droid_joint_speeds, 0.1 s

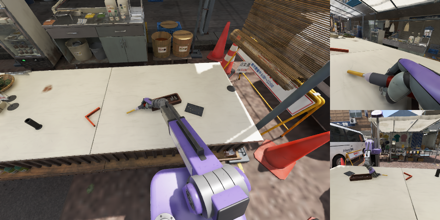R joints -13 65 163 72 -36 -54, 708 298 784, -3 58 -82, 89 39 24, 6, tips 14 37 120, 21 60 122, 4 55 121, -12 53 120, -28 55 107. Torso joints 683. Base. Head -5 54. Camera 29 165 1653, 58 -5 -81, -9 -100 0

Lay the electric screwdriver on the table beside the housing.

[0.00, 0.00, 0.000, 0.00, 0.00, 0.00, 0.93, 0.000, 0.000, 0.000, 0.000, 0.000, 0.000, 0.000, 0.010, 0.000, 0.000, 0.000, 0.000, 0.000, 0.000, 0.000, 0.000, 0.000, 0.000, 0.00, 0.00, 0.00]
